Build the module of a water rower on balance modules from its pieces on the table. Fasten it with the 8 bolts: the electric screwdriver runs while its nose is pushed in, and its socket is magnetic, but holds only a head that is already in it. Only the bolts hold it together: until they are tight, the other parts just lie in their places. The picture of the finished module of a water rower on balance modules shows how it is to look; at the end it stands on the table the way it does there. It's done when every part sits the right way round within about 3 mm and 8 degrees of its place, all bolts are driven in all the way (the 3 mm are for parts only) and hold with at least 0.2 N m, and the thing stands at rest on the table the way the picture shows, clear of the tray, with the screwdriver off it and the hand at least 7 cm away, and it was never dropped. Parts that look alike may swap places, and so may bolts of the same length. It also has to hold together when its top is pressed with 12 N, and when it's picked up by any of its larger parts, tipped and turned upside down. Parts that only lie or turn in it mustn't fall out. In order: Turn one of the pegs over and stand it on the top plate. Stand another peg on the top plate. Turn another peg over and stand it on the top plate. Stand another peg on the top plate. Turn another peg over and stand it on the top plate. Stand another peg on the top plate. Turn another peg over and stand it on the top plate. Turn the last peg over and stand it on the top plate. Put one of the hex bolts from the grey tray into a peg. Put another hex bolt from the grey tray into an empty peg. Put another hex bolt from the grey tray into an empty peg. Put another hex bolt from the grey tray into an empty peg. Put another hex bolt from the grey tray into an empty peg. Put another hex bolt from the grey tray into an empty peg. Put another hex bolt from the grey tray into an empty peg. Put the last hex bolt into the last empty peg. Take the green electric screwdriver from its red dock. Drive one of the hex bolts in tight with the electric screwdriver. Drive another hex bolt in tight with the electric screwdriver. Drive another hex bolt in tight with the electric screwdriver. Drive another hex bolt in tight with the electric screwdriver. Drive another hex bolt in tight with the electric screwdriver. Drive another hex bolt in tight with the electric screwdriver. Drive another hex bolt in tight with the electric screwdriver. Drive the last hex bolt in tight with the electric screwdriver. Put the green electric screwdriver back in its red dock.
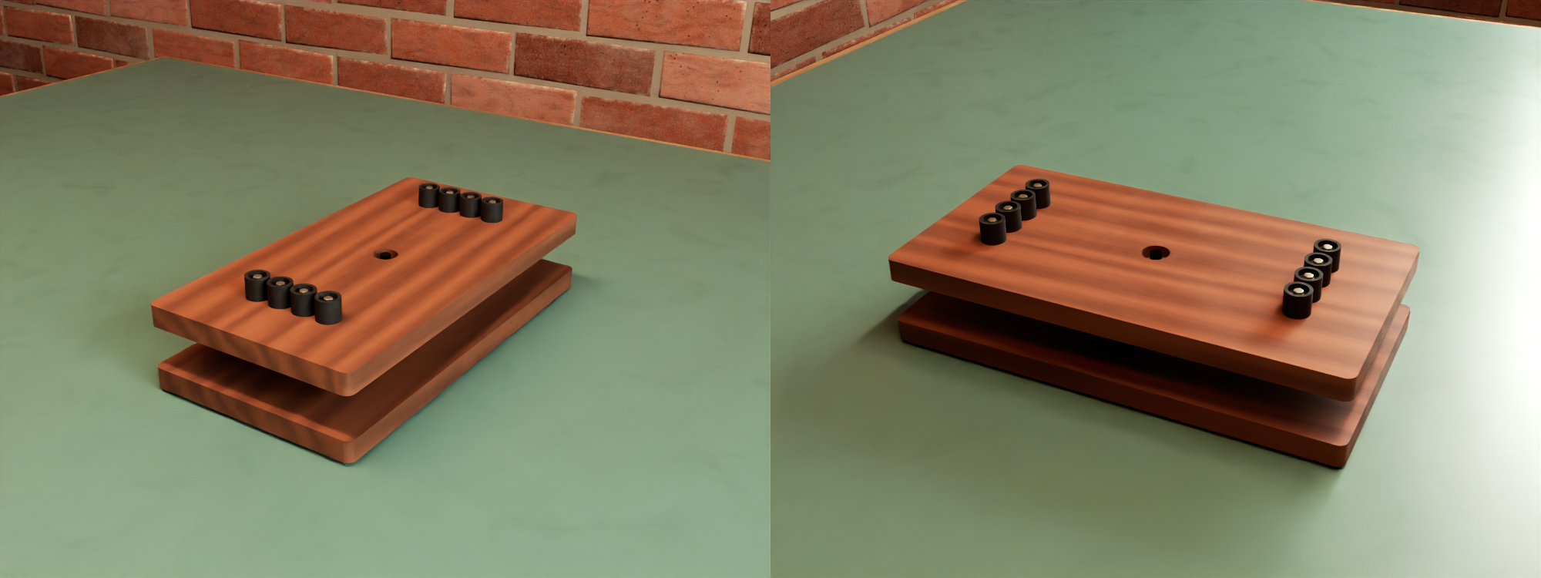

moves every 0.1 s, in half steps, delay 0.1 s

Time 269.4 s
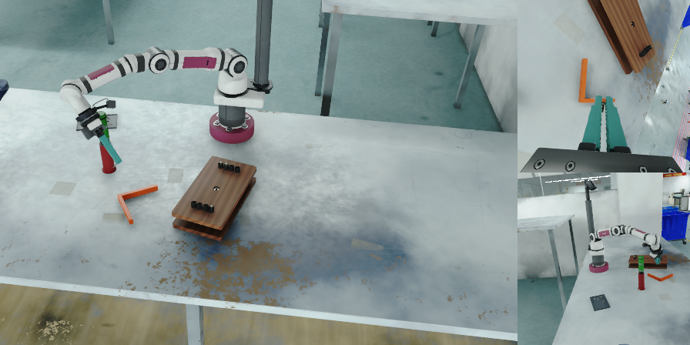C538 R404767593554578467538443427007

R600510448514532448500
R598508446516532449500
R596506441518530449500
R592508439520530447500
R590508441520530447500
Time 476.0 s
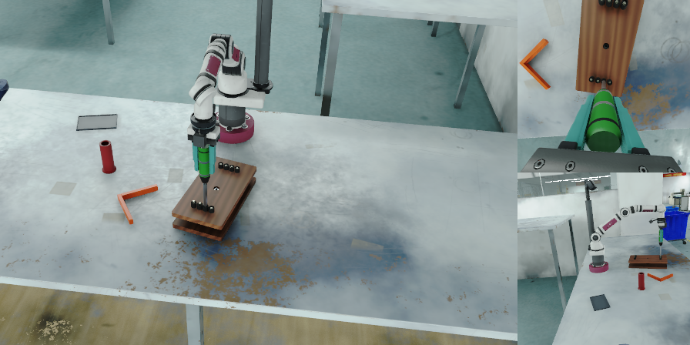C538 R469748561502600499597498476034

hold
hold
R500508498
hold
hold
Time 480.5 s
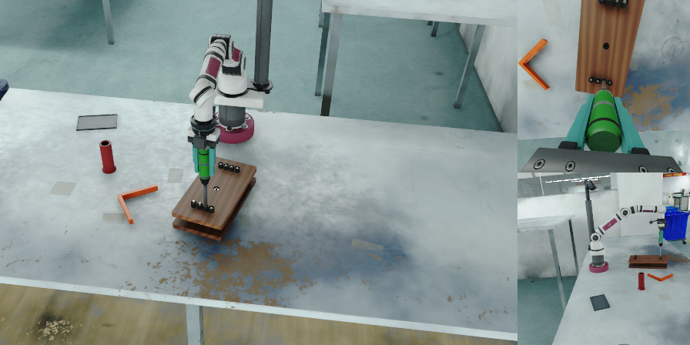C538 R469750561502600499597498475034

hold
hold
hold
hold
hold
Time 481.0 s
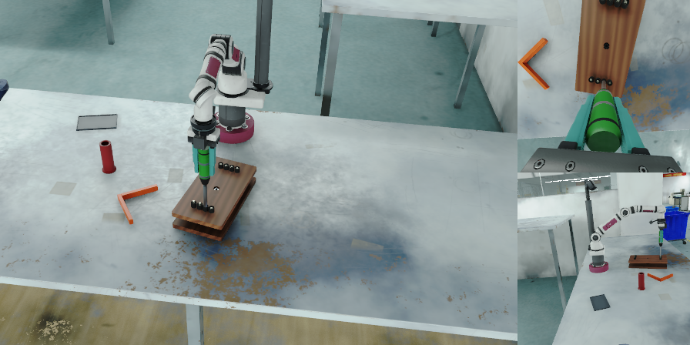C538 R469750561502600499597498477034

hold
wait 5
R500506500
R500502500
R500498500
R500494500
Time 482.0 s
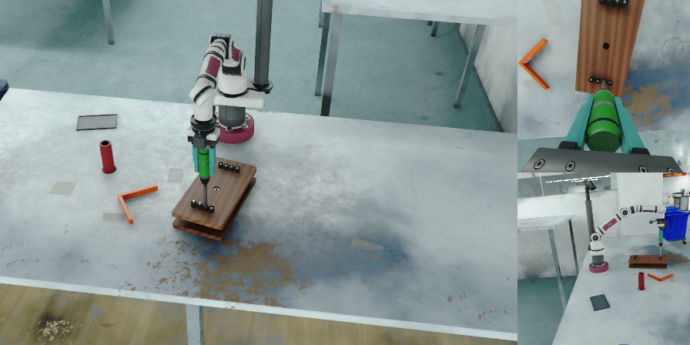C538 R469749561502600499597498476034

R500488500
R498482500
R498476500
R498480500
R500486500
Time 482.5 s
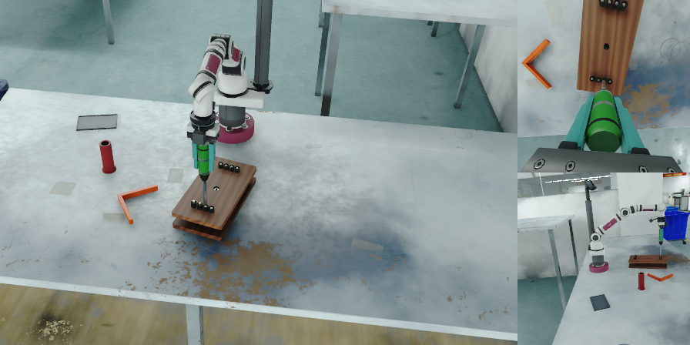C538 R469745561502600499597498475034

R500492500
hold
hold
R500498500
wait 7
R498498500
R496498502
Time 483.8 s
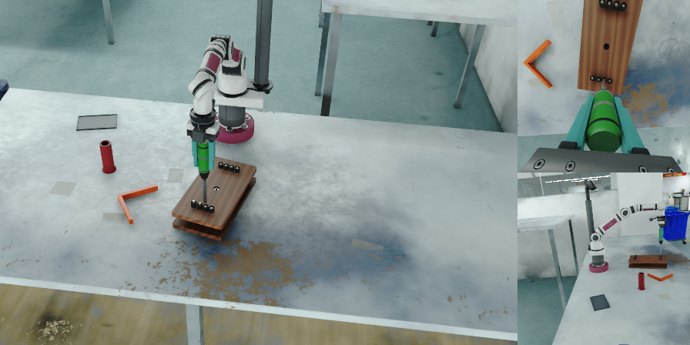C538 R469744561502600499597498475034

R492500504
R488502506
R486504507
R486504507
R488504506
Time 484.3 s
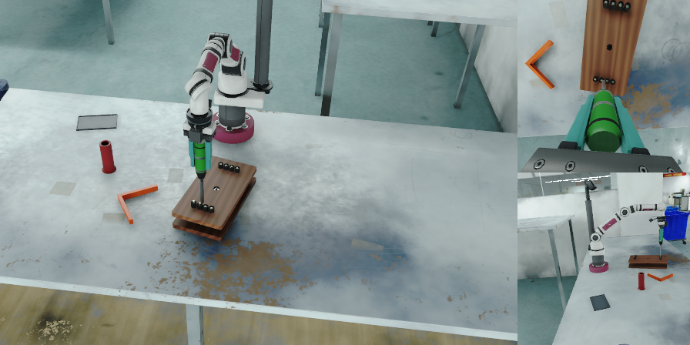C538 R466745562502600499597498475034

R494506504
R498504500
R498504500
hold
hold
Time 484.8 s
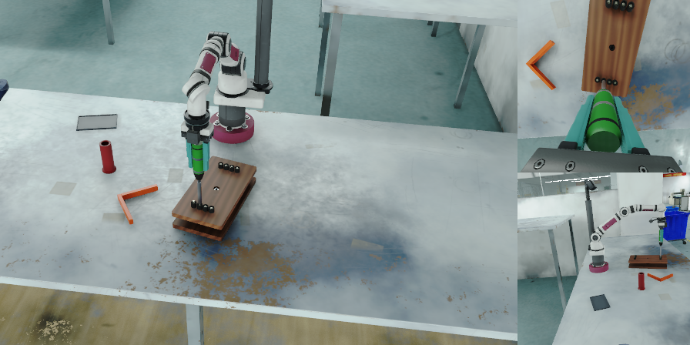C538 R465747563502600499597497475034

hold
R500502502
hold
R498502502
hold
R496502500
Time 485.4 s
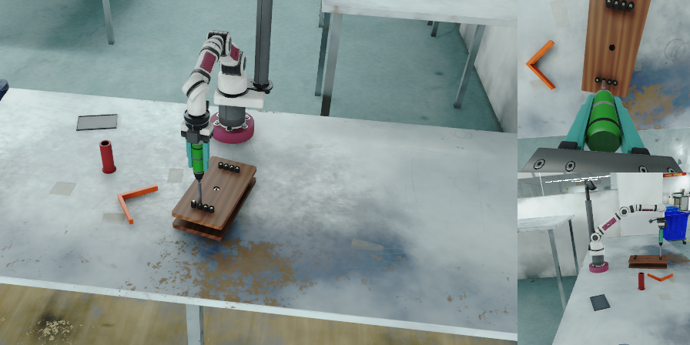C538 R465747563502600498597497475034

R498502498
hold
R500502496
R502502498
hold
